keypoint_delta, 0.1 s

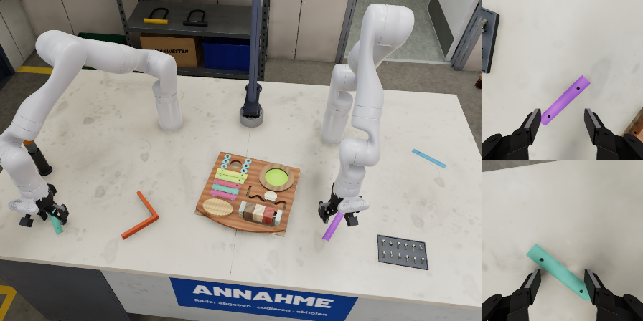R -623 1084 695, 0 100 0, -97 0 24, 64. L 307 1047 674, 0 100 0, -99 0 -16, 64. Camera 1103, 0 75 66, 100 0 0

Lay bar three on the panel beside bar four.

R500501499493500491508500511 L500500500
